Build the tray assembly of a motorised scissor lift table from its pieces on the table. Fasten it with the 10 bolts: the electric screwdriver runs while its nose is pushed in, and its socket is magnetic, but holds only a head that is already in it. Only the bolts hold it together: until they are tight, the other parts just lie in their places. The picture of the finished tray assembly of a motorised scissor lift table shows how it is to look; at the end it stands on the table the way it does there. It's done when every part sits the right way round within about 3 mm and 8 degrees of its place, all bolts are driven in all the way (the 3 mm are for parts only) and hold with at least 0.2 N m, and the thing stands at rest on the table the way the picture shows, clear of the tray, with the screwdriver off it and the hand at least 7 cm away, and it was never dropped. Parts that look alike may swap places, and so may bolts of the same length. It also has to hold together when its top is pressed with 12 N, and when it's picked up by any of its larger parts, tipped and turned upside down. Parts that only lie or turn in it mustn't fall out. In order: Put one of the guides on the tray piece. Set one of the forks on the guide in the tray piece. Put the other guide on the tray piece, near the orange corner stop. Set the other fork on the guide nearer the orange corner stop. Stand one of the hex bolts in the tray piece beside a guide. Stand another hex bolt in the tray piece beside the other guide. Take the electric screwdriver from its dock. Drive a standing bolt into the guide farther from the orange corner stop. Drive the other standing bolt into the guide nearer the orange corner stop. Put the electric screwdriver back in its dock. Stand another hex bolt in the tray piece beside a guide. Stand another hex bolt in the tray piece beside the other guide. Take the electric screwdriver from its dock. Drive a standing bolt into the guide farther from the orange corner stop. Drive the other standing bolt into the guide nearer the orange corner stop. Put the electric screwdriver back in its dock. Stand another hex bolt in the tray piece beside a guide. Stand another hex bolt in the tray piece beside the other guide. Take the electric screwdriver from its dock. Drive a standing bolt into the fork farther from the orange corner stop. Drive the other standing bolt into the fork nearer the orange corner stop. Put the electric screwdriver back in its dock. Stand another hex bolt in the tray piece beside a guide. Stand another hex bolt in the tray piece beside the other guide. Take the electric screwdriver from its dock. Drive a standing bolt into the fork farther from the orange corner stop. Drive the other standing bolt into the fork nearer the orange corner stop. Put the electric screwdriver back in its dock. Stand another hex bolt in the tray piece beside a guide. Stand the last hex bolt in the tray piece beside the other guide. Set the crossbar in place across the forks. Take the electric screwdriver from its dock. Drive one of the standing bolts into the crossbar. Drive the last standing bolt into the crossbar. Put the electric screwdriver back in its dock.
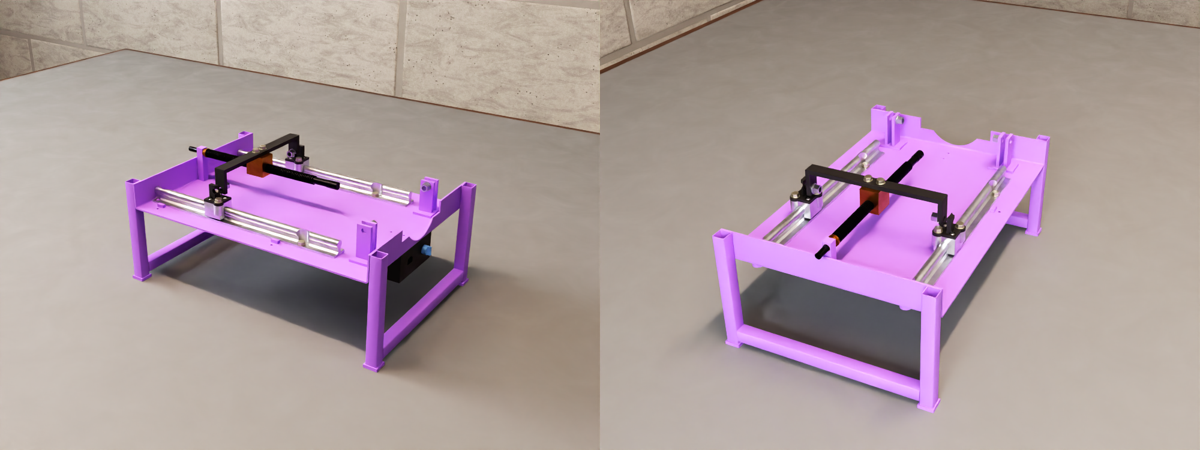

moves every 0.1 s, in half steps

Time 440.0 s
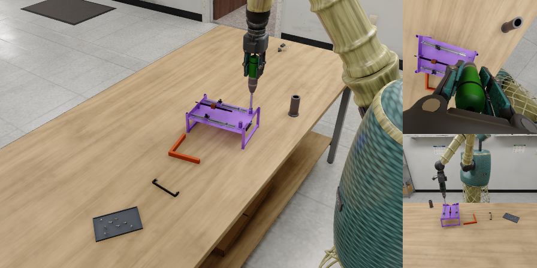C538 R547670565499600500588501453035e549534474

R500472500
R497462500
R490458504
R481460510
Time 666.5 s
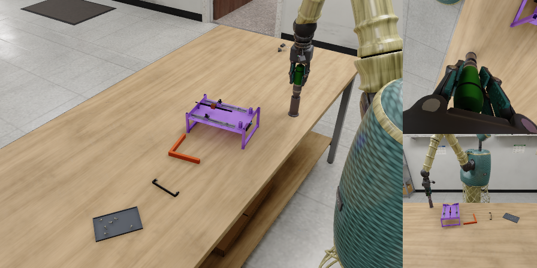C538 R598694590503600503412502547034e598535523

R500496497
hold
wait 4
R500500500
R500504500
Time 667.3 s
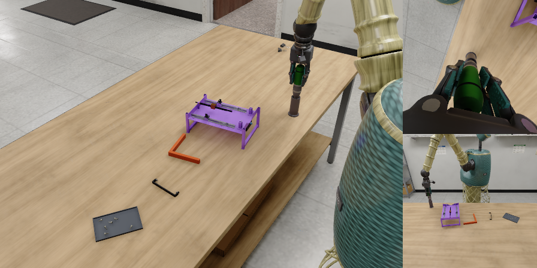C538 R598694590503600503412502547034e598536523

R501504499
R501504499
R500502497
R500496497
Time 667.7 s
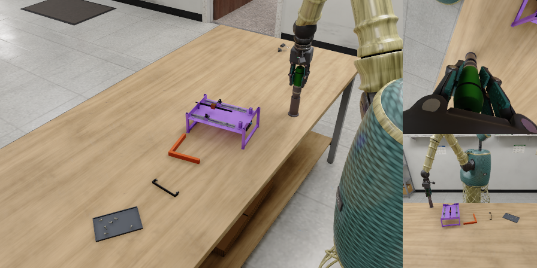C538 R598696590503600503412501547034e598536524

hold
R501496499
hold
hold
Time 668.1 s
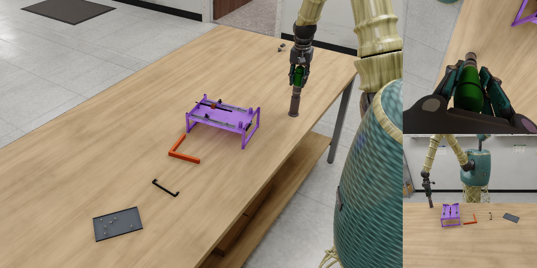C538 R598696590503600503412501547034e599536524

hold
hold
hold
R501498499500500500529
hold
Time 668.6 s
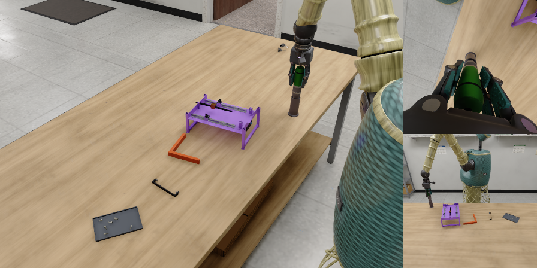C538 R598696590503600503412501547038e599536524

hold
hold
hold
hold
hold
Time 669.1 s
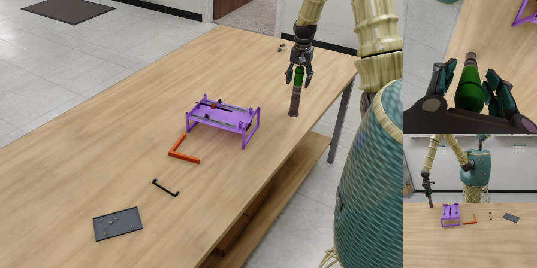C538 R599696590503600503412501547064e599536524

hold
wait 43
R499494499
R499488499
R500480497
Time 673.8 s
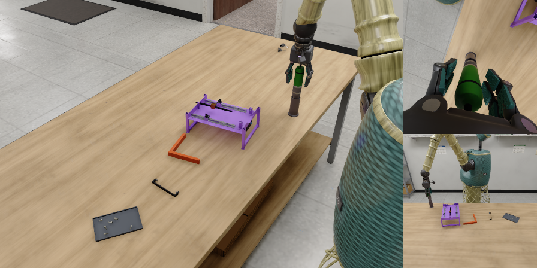C538 R598694590503600503412501547064e599536523

R501472499
R500464500
R500458500
R500448503
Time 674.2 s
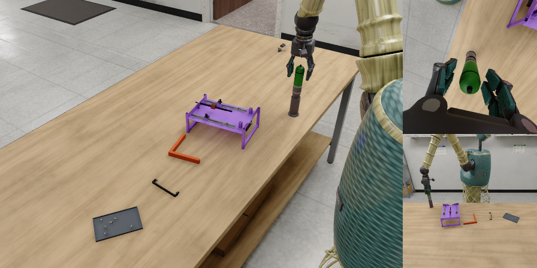C538 R599686590503600503412501547064e600532518

R500440503e497476459
R500438500
R499440499
R496444496499498499500
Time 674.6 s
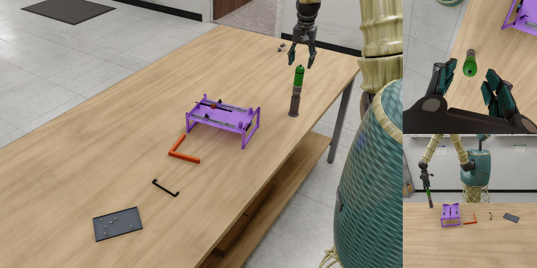C538 R598672590503600503412501547064e600526509

R487448493499498499503
R473456490499496499500
R462466484499492499497
R449480479499490499500e471494473
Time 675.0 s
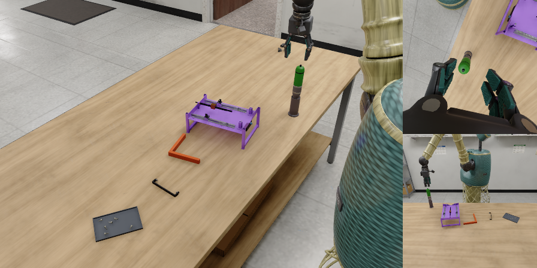C538 R592664587504600502410502543060e599523501

R437492475499488499494
R423502472497486497500
R414508471497486497497
R412512469496484499500e455508491
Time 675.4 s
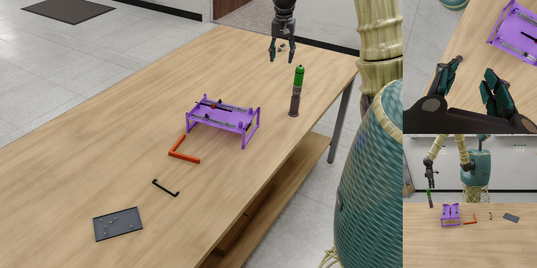C538 R574664582506600501406505533056e590523497

R409514463496482499497
R407514461496482499500
R412514460496482499497
R415516457496482499500e458510488
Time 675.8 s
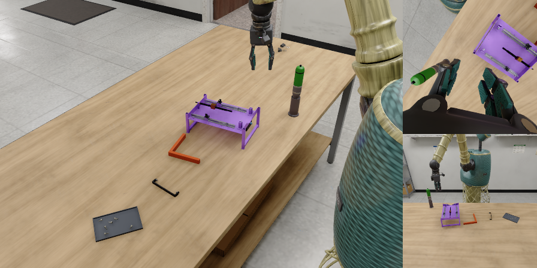C538 R554668573508600499402509519051e579525494

R417518452496484499500
R420518443496484499500
R428518439497482500495
R431520436496482501500e469506480
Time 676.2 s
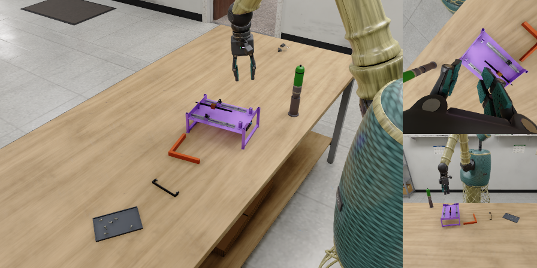C538 R536672561510599498401510506046e570527490

R432522432494482500500
R434522428496482499500
R436520428496484499495
R435518427494484500500e468510478
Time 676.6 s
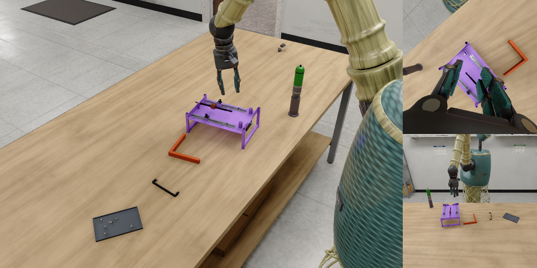C538 R521677546513599496401512492041e562529485

R432516429494482500500
R431518428494482500500
R432518429494484500495e466514480
R435518427494484500500
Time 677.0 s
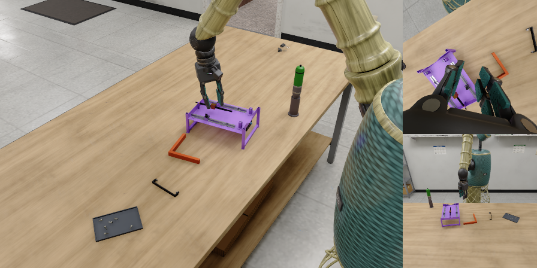C538 R506681530514599494403513478036e554532479

R436520422493482498500
R442522425493482498500e468518481
R446524427494484500495
R449528421494484500500
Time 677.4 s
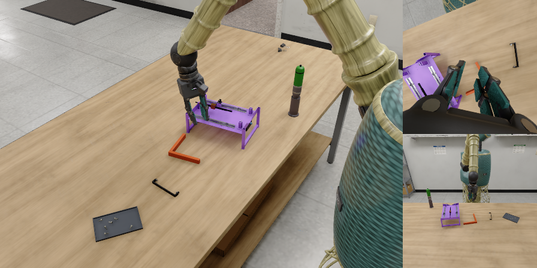C538 R493687513517598492407513465031e546537474

R449532418494482500500e465520481
R448532420493482501500
R448530417493484501496e464524477
R451526417494484500500
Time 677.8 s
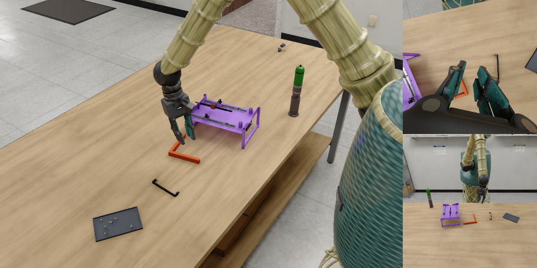C538 R481694495519598490413512452027e537542469

R449522418494484500497
R448526423493484501500
R445530428493482501497e461534482
R443532427493482498500
